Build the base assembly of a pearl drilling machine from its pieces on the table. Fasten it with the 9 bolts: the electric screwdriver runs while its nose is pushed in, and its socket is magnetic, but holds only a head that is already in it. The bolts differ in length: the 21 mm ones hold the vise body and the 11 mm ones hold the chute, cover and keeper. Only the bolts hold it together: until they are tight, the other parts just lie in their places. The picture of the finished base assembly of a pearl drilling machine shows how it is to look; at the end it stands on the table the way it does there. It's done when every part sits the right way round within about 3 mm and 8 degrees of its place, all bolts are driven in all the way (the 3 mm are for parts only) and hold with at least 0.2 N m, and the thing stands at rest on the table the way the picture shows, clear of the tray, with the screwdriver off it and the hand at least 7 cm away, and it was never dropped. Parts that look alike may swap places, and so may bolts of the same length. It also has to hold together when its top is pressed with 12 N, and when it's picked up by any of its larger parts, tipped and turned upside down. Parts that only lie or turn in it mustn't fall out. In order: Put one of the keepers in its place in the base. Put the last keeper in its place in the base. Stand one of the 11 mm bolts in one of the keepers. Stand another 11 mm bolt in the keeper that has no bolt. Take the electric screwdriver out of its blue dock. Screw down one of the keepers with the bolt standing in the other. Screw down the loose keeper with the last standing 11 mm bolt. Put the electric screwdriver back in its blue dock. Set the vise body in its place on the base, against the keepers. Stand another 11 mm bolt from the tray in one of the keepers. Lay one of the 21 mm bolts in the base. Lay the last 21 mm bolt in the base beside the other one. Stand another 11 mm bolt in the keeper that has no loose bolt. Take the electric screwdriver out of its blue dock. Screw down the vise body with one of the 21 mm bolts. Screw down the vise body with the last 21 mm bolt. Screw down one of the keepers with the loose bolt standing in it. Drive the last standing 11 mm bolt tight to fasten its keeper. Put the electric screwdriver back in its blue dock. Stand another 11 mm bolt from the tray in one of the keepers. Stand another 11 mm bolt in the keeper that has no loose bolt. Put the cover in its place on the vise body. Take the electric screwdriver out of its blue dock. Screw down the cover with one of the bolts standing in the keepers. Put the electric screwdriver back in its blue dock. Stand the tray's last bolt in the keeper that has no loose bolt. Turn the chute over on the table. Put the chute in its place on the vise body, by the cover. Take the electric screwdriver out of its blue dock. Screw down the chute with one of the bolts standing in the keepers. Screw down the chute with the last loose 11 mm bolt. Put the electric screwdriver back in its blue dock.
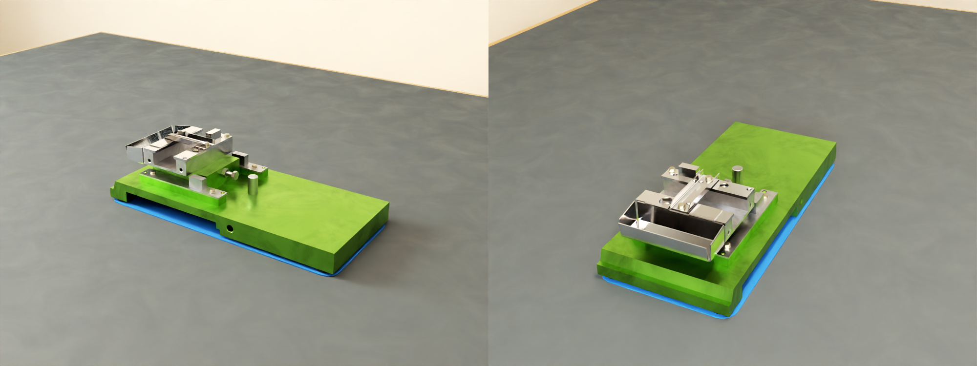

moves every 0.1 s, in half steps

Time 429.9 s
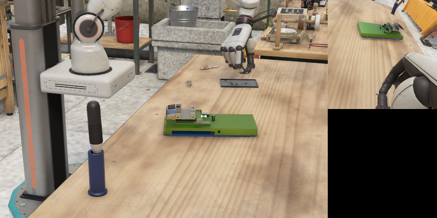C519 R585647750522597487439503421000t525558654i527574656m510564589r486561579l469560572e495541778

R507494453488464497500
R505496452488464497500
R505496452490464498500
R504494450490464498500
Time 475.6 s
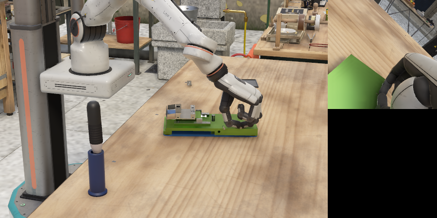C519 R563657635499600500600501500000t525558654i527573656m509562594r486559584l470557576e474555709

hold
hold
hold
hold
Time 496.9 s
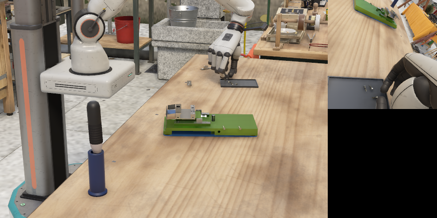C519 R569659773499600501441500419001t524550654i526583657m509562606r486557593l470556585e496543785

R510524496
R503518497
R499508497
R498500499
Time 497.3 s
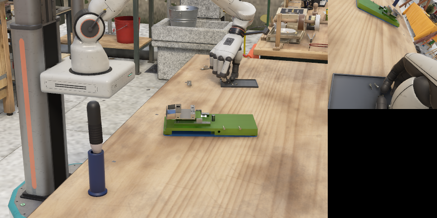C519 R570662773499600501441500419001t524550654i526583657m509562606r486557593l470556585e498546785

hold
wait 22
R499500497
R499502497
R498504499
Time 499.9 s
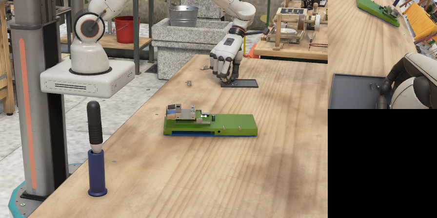C519 R571663773499600501441500419001t524550654i526583657m509562606r486557593l470556585e498546785

R498498499
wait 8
Ri500500499
hold
hold
hold
Ri500500501
hold
hold
hold
hold
hold
hold
hold
Ri499500499
hold
hold
hold
Rt500505500i501496500
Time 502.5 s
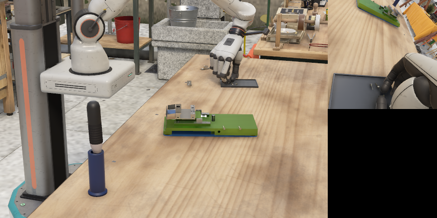C519 R571663773500600501441500419001t524550655i525583656m509562606r486557593l470556585e498546785

hold
Ri501496500
Rt500503500i500496500
Rt500503500i500496500
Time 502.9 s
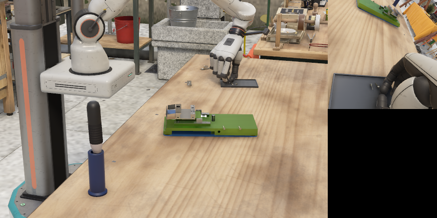C519 R571663773500600501441500419000t525556655i526578656m509562606r486557593l470556585e498546785

Rt500504500i500496500
Rt500500499i500499500
Rt500502499i500497499m500500498r500500498l500500498
Rt501505497i501495497m500499495r500500496l501500496
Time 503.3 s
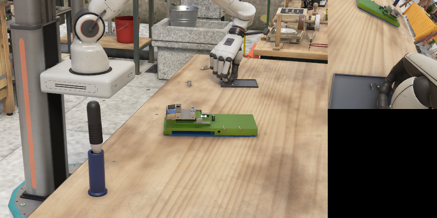C519 R571663773500600501441500419000t524557654i526576656m509561604r486557592l470556584e498546785

Ri501494497r500500496l501501496
Rm500500495r500500496l501501496
Rm500500495r500500496l501501496
Rr500501496
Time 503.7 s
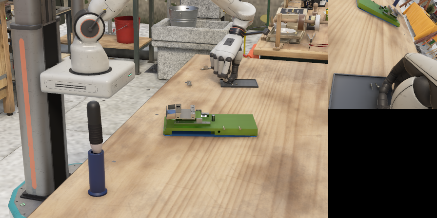C519 R571663773500600501441500419000t525558654i527574656m509561597r486557587l470557578e498546785

Rm500500496r500501496l500501497
Rm500500496r500501496l500501497
Rm500500496r500501496l500501497
R498492499t500503498i500498499m500501496l500501497
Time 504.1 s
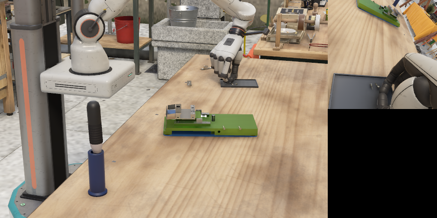C519 R571662773499600501441500419000t525558654i527574656m510561593r486559582l470558574e498546785

R497480501t500503499m500502499r499502499l500500499
R497472501m500501501r499501501l500499501
R498472499m500501503r500500502l500499502
R498480499i500498499r500500502
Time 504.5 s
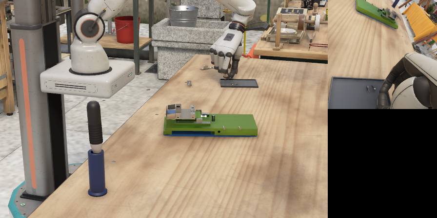C519 R571657773500600501441501419000t525559654i527574656m510563593r486559583l469558575e497544784

R498490499l501500502
Rm499500501r500500501
hold
hold
Rm500500501
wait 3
R499490493
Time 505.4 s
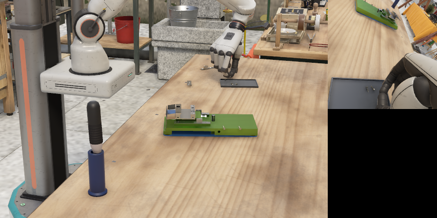C519 R571657773500600501441500419000t525559654i527574656m509563595r486559584l470558577e496544784

R500468478
R503448458502498501500
R506446433502494501500
R506456414500492500500
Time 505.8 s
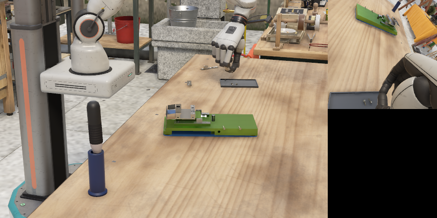C519 R572648764499600502443501418000t525559654i527574656m509563595r486559584l470558577e493540780

R505468405498490499500
R504476404498490499500
R499482404498488499500
R496484407498488499500
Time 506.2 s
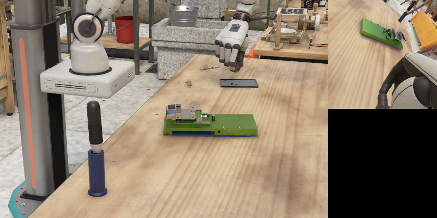C519 R573643743499600502450501413000t525559654i527575656m509563595r486559584l470558577e490536772

R491482403498488499500
R487482403498488499500
R481486401498488499500
R476490403498488499500
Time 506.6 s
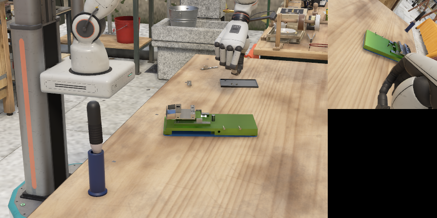C519 R571640725499600502457501410000t525559654i527575656m509563595r486559584l470558577e485533765

R473492404498488499500
R471492410498488499500
R471494410498488499500
R469494404498488499500
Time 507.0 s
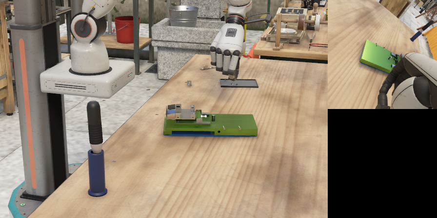C519 R564638702499600502467502405000t525559654i527575656m509563595r486559584l470558577e480529758

R462494404498488499500
R458494404496488498500
R453492406496488498500
R450494414498490499500
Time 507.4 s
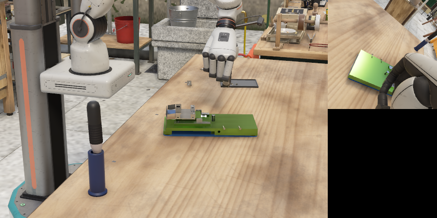C519 R555638681499600502477501403000t525559654i527575656m509563595r486559584l470558577e473527752

R443496413498490499500
R441498414498490499500
R440498421498490499500
R438496422496490498500
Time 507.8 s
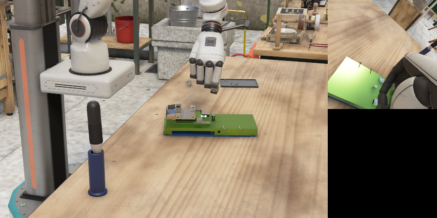C519 R543637662499600502485502401000t525559654i527575656m509563595r486559584l470558577e467525747

R436500425496490498500
R438504431498492499500
R438508435498496499500
R443508444498498499500
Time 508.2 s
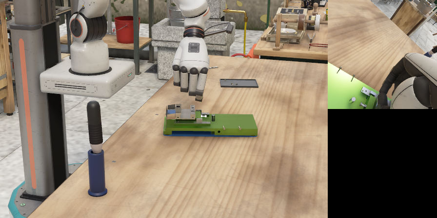C519 R529638646499600502491502400000t525559654i527575656m509563595r486559584l470558577e461524742

R456510460
R470508474
R485504489i500498499
hold
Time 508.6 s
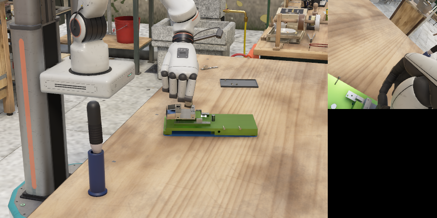C519 R522640640499600502491502400000t525559654i527575656m509563595r486559584l470558577e459525740

hold
hold
hold
hold
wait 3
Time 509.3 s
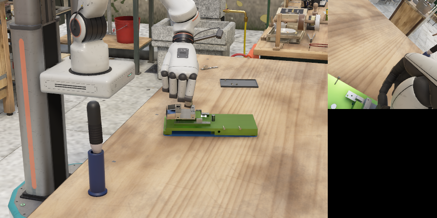C519 R522640640499600501491501400000t525559654i527575656m509563595r486559584l470558577e460524740

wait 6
Ri500499500
hold
hold
R507500503t501503498i501498499
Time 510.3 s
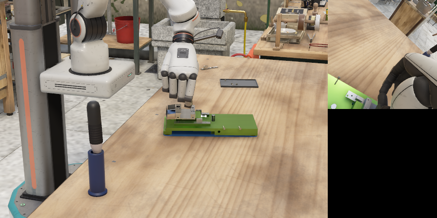C519 R523640640499600501491501400000t524559654i527575656m509563595r486559584l470558577e460524740

R525502508
R538508512i500498499
R538516514
R534524512498498499500
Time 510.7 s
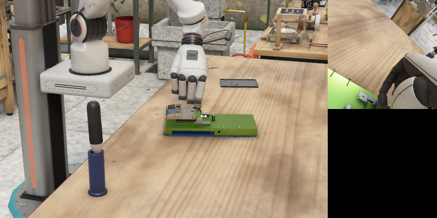C519 R530643642499600501491501400000t525559654i527575656m509563595r486559584l470558577e464527739

R524530510
R515530506
R506524502
R500518500
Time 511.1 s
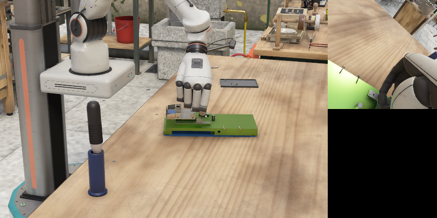C519 R533649643499600500492500400000t525559654i527575656m509563595r486559584l470558577e467529737

hold
hold
hold
R499498502
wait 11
R497500501
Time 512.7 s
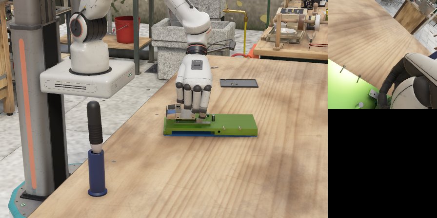C519 R533650643499600500492500400000t525559654i527575656m509563595r486559584l470558577e468529737

R496502500
R496502500
R497502501
R497504501
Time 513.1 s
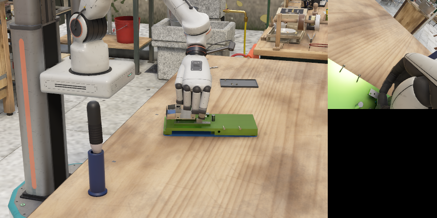C519 R533651643499600500492500400000t525559654i527575656m509563595r486559584l470558577e468530736

R497504503i500498500
R499504502
R499498502
hold
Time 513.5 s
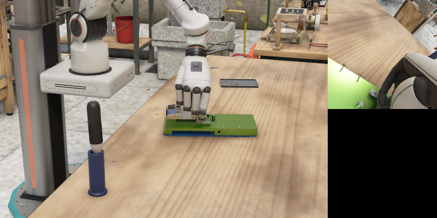C519 R533651643499600500492500400000t525558654i527574656m509563595r486559584l470558577e468530736

hold
hold
hold
hold
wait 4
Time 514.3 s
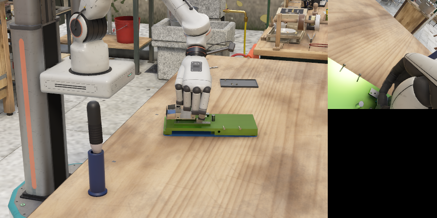C519 R533651643499600500492500400000t525558654i527574656m509563595r486559584l470558577e468530736

hold
Rt500504498
hold
hold
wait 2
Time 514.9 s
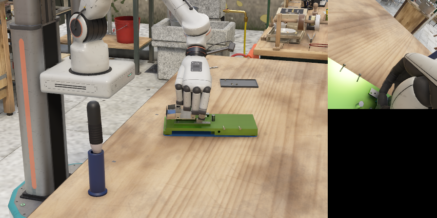C519 R533651643499600500492500400000t525559654i527575656m509563595r486559584l470558577e468530736

hold
R500498500
Rt500502499i500499500
Rt500499500i500501500
hold
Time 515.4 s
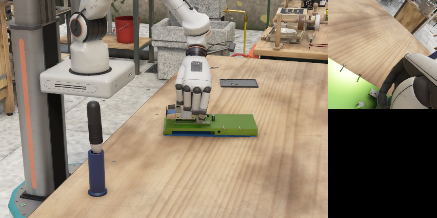C519 R533651643499600500492500400000t525558654i527575656m509563595r486559584l470558577e468530736

Rt500498500i500502500
Rt500497500i499503500
hold
hold
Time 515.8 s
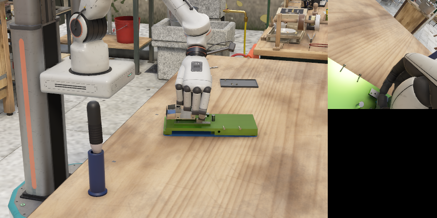C519 R533651643499600500492500400000t524555654i526578656m509563595r486559584l470558577e468530736

Ri500501500
hold
R498498499i500501500m500500502r500500501l500500501
Rt500499500m500498505r500498504l500498503
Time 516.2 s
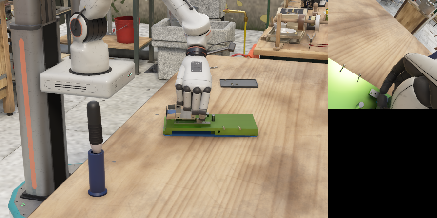C519 R533652643499600500492500400000t524555654i526578656m509563596r486559585l470558577e468530736

R498498499m500498506r500498507l501497504
R499496502r500498504l501498504
R500498506m500501503r500500503
R499498508m500501502l500501502
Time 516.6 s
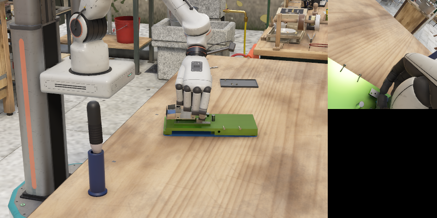C519 R533651643499600500492500400000t524554654i526579656m509561602r486557591l470555582e468530736

R498498506t500499500i500501500m500501503r500500502
Rt500496500i499504500r500500502l500500502
Rm500500502
Rr500500501
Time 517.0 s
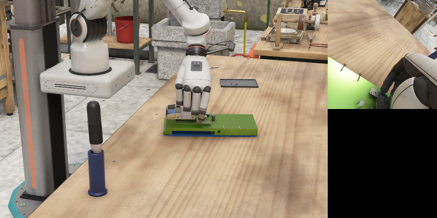C519 R533651644499600500492500400000t524551654i526583656m509562605r486557593l470555584e468530737

Rl500500501
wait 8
R497496501
R494480500
R487460499
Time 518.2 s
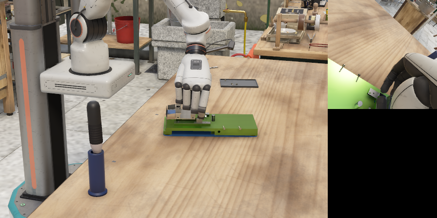C519 R533649643499600500492500400001t524550654i525583656m509561605r486557593l470555585e467529737

R478452495
R469458491
R463468489
R464476492
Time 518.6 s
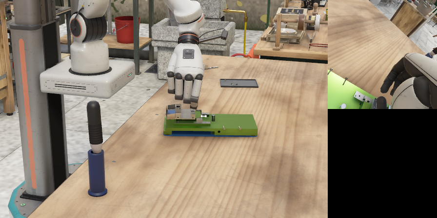C519 R526641641500600500492500400001t524550654i525583656m509561605r486557593l470555585e462525740

R477486497
R491494501
hold
hold
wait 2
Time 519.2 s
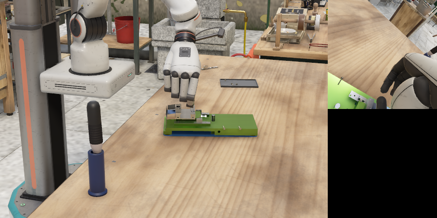C519 R524640641499600500492500400001t524550654i525583656m509561605r486557593l470555585e460524741

hold
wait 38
B500497500
B500488500
B500476500
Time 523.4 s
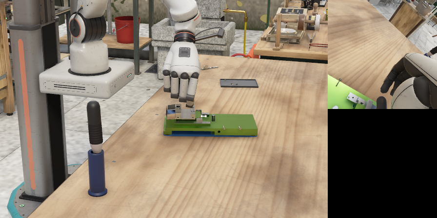C519 R523639638499600500492500400001t524550654i525583656m509561605r486557593l470555585e459524739

B500465500
B500456500
B500447500
B500441501
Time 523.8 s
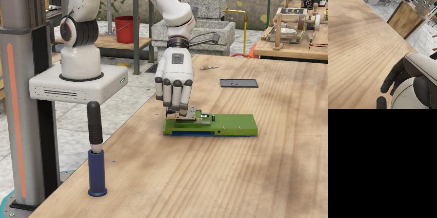C519 R517640618499600500492500400001t524550654i525583656m509561605r486557593l470555585e454524721

B500437501
B500436500
B500436500
B500438500
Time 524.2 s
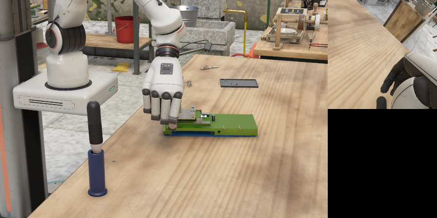C519 R509640591499600500492500400001t524550654i525583656m509561605r486557593l470555585e446524694

B500442500
B500449500
B500459500
B500468500
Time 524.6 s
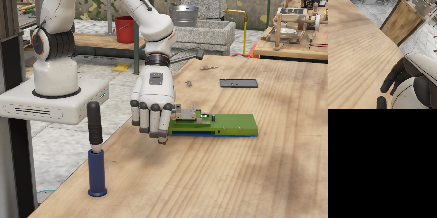C519 R503640571499600501492501400001t524550654i525583656m509562605r486557594l470555585e439524673

B500479500
hold
hold
hold
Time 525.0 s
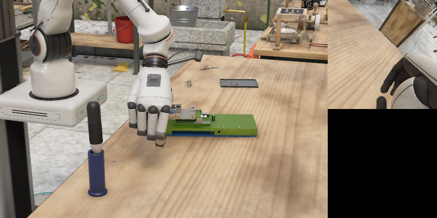C519 R502640569499600500492500400001t524550654i525583656m509562605r486557594l470555585e437524668

hold
hold
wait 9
Rt503501501i500501500m499500501
Rt527513503i500509499m499504509r500501504
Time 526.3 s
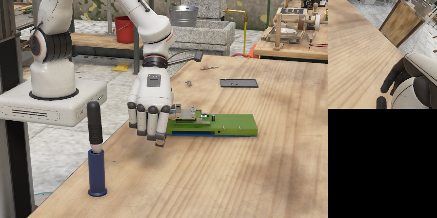C519 R502640568499600500492500400001t525550655i525583656m509561605r486557594l470555585e437524668

Rt554534495i502517498m498511524r499504516l499501507
Rt561554478i505524495m498536542r497521539l494511525
Rt540566459i506520494m499549539r495544547l489527537
Rt513554461m500541524r497541535l491535531
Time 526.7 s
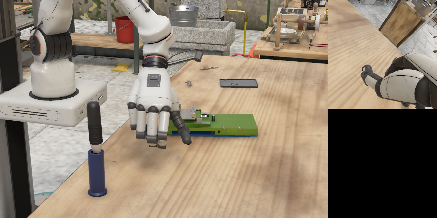C519 R502640568499600500492500400000t595605636i530608651m507595649r483578634l466566611e437524668

Rt499530477i502506498r498531515l491525517
Rt495511492i501503499m500509503r500515504l494511507
Rt497503499l497508503
Rr500503501
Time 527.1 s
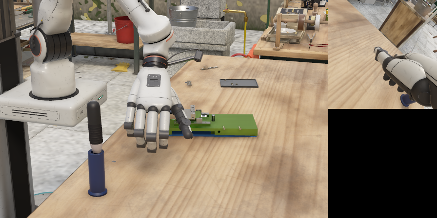C519 R502640568499600500492500400000t593635613i533614649m507619658r481610650l456593629e437524668

Rt499500501m500501500
hold
R497496501
R496474498
